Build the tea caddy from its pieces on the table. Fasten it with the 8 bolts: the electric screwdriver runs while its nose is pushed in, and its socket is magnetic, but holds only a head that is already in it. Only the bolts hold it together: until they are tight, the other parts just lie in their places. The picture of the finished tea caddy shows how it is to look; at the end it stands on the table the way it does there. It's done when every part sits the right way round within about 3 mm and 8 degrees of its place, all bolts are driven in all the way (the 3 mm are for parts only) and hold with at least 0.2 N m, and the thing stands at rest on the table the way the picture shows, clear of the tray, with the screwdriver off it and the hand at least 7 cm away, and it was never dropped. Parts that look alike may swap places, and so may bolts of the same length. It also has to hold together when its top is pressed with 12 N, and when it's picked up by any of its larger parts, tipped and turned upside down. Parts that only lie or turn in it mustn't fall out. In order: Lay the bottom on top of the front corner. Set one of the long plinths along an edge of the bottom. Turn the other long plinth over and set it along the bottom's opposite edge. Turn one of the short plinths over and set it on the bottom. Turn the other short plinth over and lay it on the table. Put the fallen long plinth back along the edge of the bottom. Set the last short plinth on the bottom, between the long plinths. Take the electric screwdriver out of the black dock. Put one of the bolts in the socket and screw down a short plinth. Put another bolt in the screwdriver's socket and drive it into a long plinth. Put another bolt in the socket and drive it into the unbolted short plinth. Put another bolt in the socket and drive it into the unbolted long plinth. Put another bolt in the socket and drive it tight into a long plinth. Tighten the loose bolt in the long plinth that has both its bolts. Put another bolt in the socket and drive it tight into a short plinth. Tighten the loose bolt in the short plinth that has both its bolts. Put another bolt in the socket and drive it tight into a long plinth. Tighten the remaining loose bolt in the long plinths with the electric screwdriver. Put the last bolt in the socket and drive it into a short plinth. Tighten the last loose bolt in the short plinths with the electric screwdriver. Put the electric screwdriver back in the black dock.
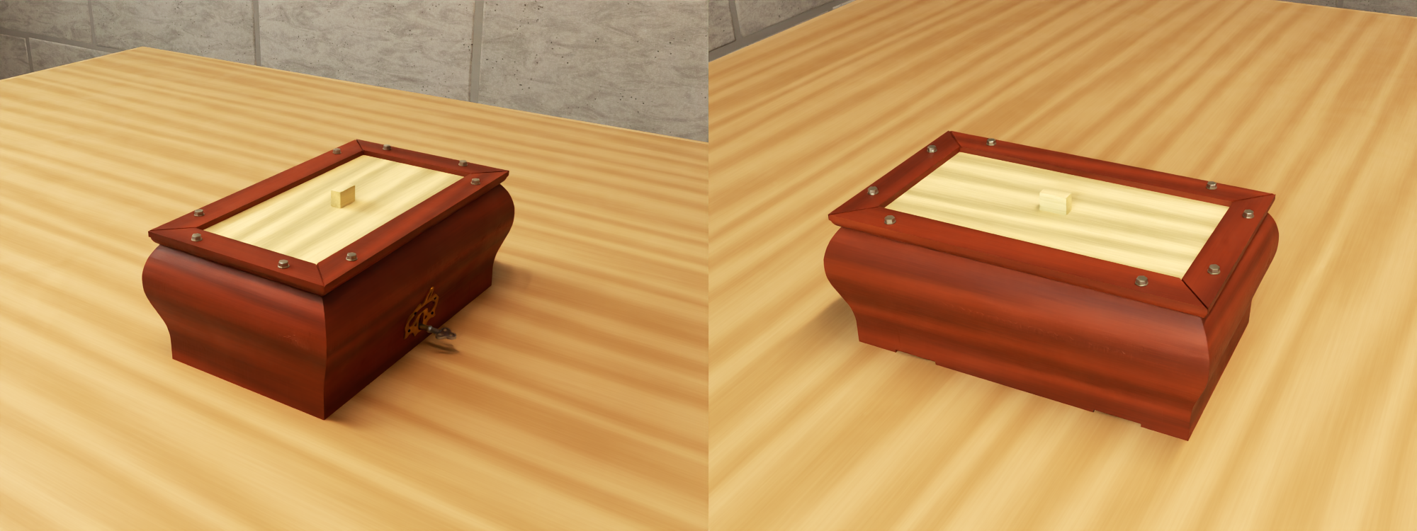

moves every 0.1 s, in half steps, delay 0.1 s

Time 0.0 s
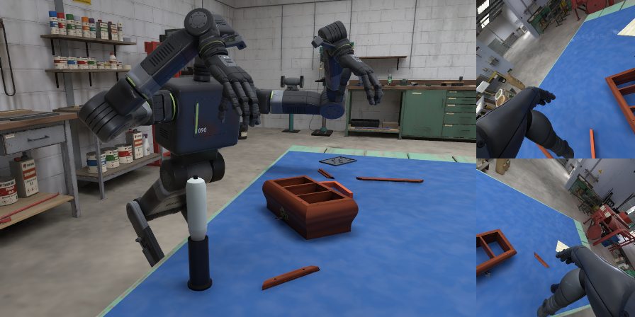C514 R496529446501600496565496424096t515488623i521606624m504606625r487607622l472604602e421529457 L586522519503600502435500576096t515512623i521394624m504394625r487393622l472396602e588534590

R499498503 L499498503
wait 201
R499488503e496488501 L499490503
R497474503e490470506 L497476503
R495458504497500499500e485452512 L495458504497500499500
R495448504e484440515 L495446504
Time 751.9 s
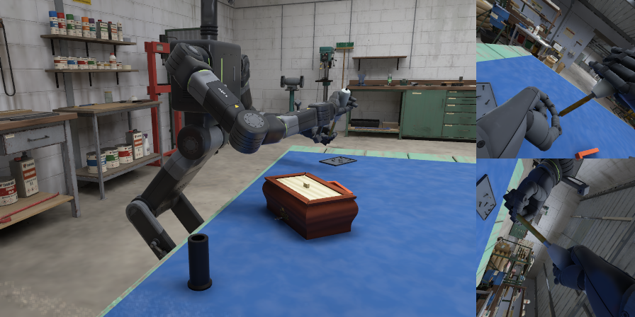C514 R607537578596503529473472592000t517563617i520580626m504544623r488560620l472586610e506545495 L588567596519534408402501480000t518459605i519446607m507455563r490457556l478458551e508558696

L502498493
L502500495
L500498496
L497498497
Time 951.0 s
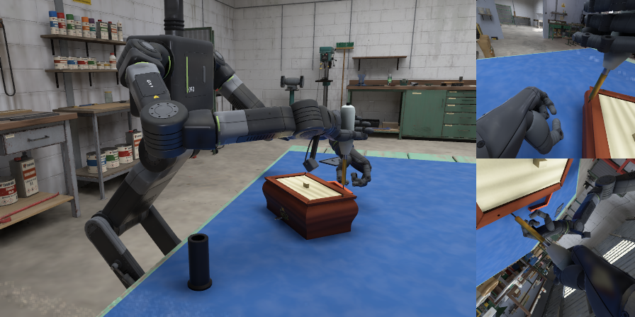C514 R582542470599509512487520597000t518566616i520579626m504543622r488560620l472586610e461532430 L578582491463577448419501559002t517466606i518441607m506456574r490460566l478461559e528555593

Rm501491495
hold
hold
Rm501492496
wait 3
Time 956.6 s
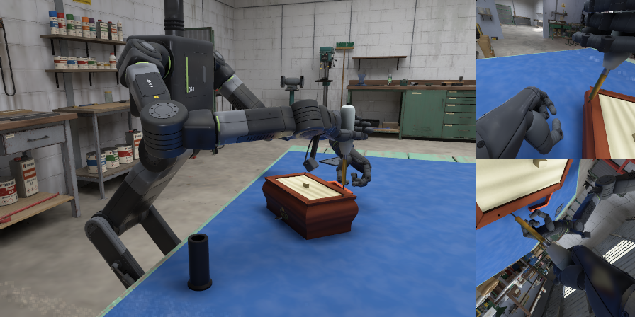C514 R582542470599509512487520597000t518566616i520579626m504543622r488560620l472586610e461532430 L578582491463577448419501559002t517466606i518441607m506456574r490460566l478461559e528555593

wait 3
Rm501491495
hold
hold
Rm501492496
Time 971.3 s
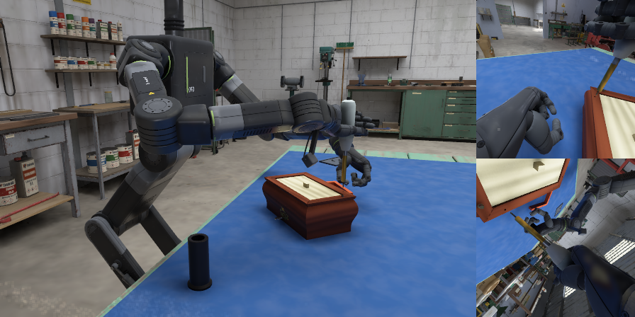C514 R581539465599510511487521597000t518566615i521579626m504543622r488559620l472589609e459530428 L578582491463577448419501559002t517466606i518441607m506456574r490460566l478461559e528555593

Rl501501500
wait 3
Rl500501500
hold
hold
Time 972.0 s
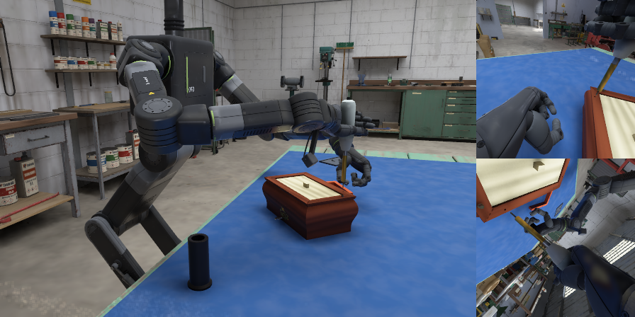C514 R581539465599510511487521597000t518566615i521579626m504543622r488559620l472590609e459530428 L578582491463577448419501559002t517466606i518441607m506456574r490460566l478461559e528555593

hold
hold
hold
hold
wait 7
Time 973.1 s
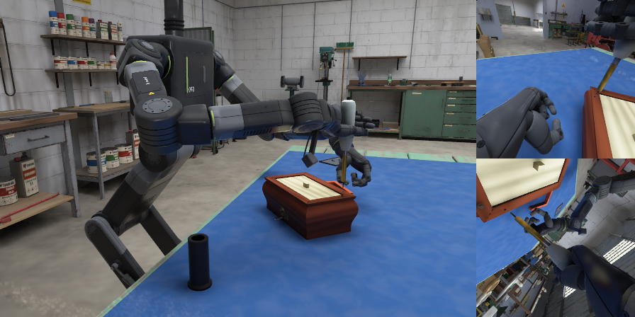C514 R581539465599510511487521597000t518566615i521579626m504543622r488559620l472590609e459530428 L578582491463577448419501559002t517466606i518441607m506456574r490460566l478461559e528555593

Ri499495500
Rm501491495
hold
hold
hold
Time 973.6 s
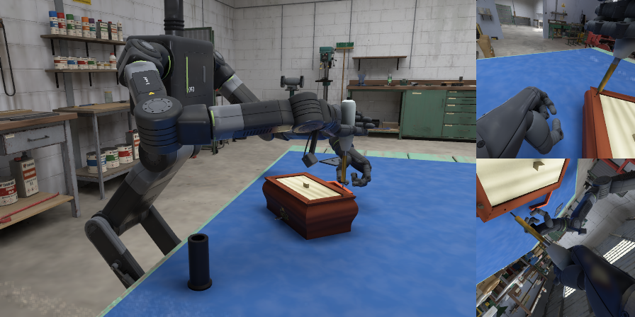C514 R581539465599510511487521597000t518566615i521579625m505543622r488559620l472590609e459530428 L578582491463577448419501559002t517466606i518441607m506456574r490460566l478461559e528555593

hold
hold
hold
hold
hold
hold
Ri501495500
hold
Rt501519487
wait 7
R498498501
R498500501
R498502501
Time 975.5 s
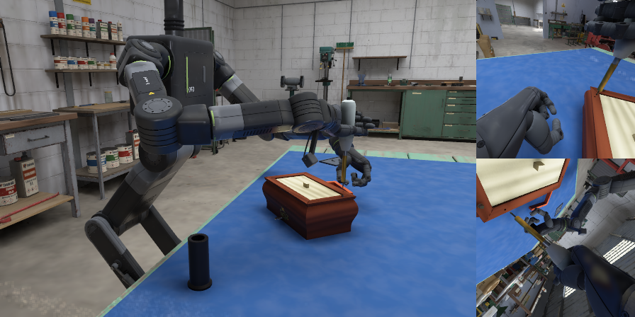C514 R581539465599510511487521597000t518566615i521579625m505543622r488559620l472590609e459530428 L578582491463577448419501559002t517466606i518441607m506456574r490460566l478461559e528555593

R498502501m501492496
R499502498
R499502498
R498502501m501491495
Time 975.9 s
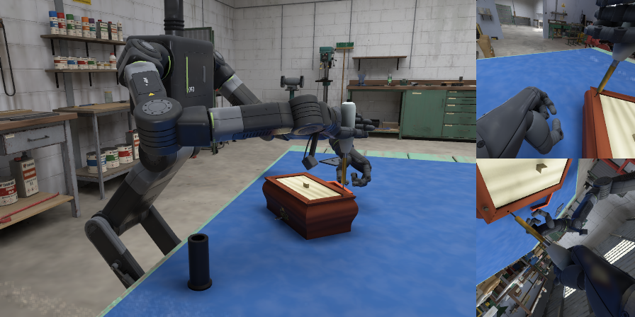C514 R581540464599510511487521597000t518566615i521579625m504543622r488559620l472590609e459531429 L578582491463577448419501559002t517466606i518441607m506456574r490460566l478461559e528555593

R497502503
R499502503
R499500503
hold
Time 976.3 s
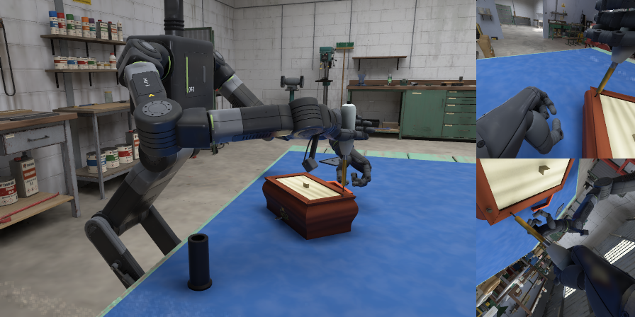C514 R581541464599510511487521597000t518566615i521579625m505543622r488559620l472590609e459531429 L578582491463577448419501559002t517466606i518441607m506456574r490460566l478461559e528555593

R497500503m501492496
hold
R497498503
Rm501491495
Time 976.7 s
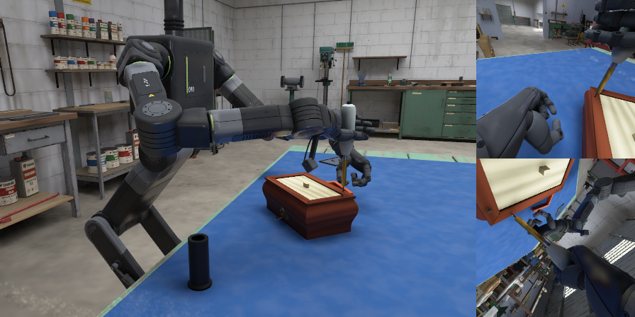C514 R581541464599510511487521597000t518566615i521579625m504543622r488559620l472590609e459531429 L578582491463577448419501559002t517466606i518441607m506456574r490460566l478461559e528555593

R499496503
R501496502
hold
hold
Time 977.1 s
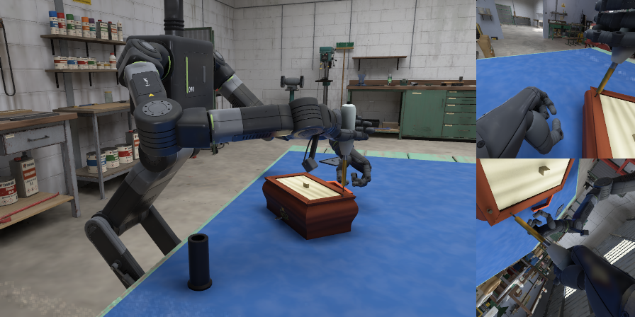C514 R581541464599510511487521597000t518566615i521579625m505543622r488559620l472590609e459531429 L578582491463577448419501559002t517466606i518441607m506456574r490460566l478461559e528555593

R500494504
hold
R497496503
hold
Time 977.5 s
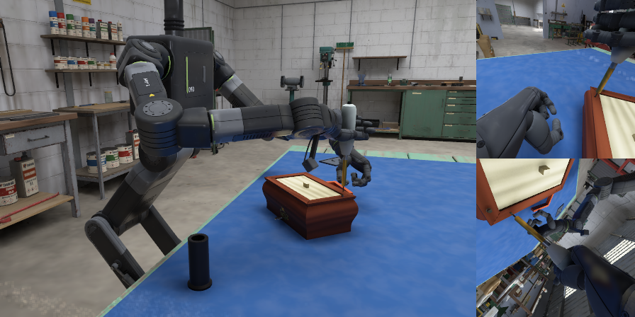C514 R581541464599510511487521597000t518566615i521579625m505543622r488559620l472590609e459531429 L578582491463577448419501559002t517466606i518441607m506456574r490460566l478461559e528555593

hold
R499496503
hold
hold
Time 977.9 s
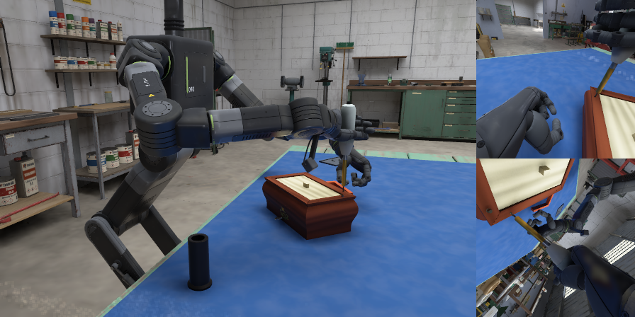C514 R581541464599510511487521597000t518566615i521579625m505543622r488559620l472590609e459531429 L578582491463577448419501559002t517466606i518441607m506456574r490460566l478461559e528555593

hold
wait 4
Rm501492496
hold
hold
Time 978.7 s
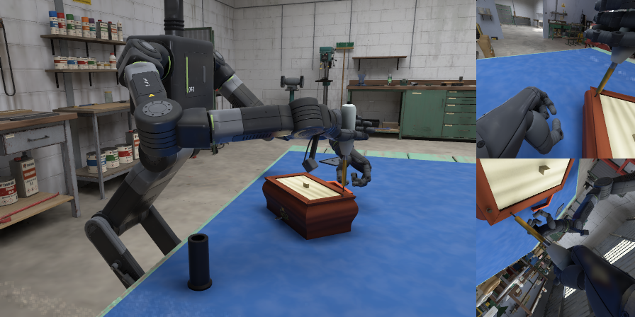C514 R581541464599510511487521597000t518566615i521579625m504543622r488559620l472590609e459531429 L578582491463577448419501559002t517466606i518441607m506456574r490460566l478461559e528555593

Rm501491495
hold
hold
hold
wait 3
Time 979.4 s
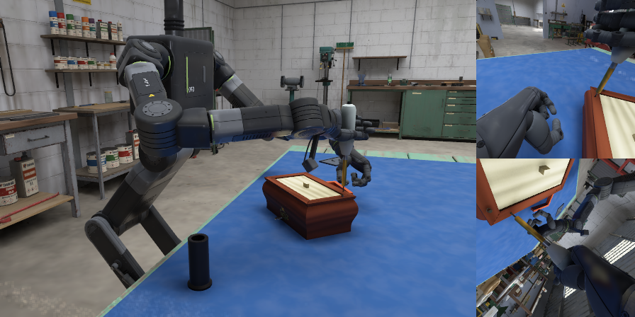C514 R581541464599510511487521597000t518566615i521579625m505543622r488559620l472590609e459531429 L578582491463577448419501559002t517466606i518441607m506456574r490460566l478461559e528555593

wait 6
Rm501492496
hold
hold
Rm501491495
hold
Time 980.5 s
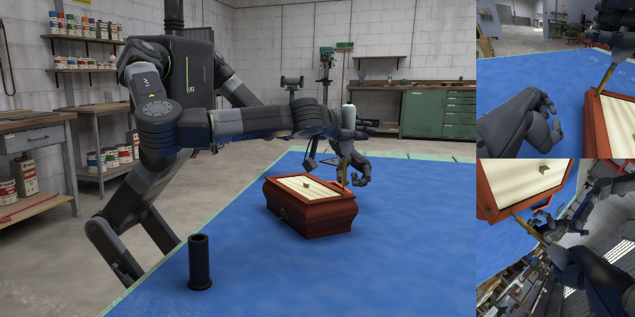C514 R581541464599510511487521597000t518566615i521579625m504543622r488559620l472590609e459531429 L578582491463577448419501559002t517466606i518441607m506456574r490460566l478461559e528555593

hold
Rt502519488
hold
Rm501492496
Rt502521486
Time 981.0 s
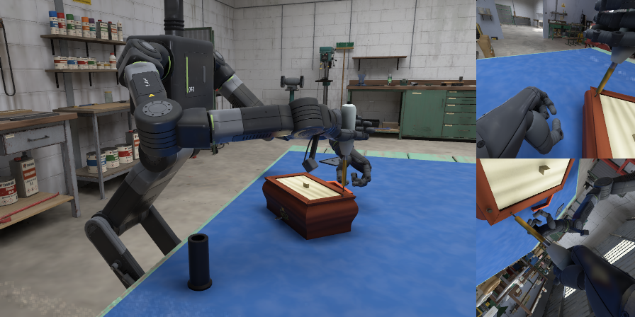C514 R581541464599510511487521597000t518565617i521579625m505543622r488559620l472590609e459531429 L578582491463577448419501559002t517466606i518441607m506456574r490460566l478461559e528555593

hold
hold
Rm501491495
hold
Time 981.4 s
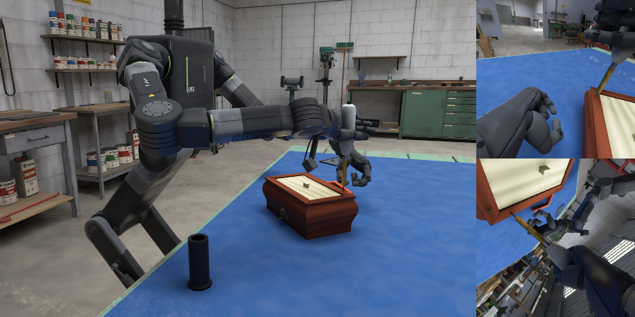C514 R581541464599510511487521597000t518565616i521579625m504543622r488559620l472590609e459531429 L578582491463577448419501559002t517466606i518441607m506456574r490460566l478461559e528555593

hold
Rm501492496
hold
hold
Rm501491495
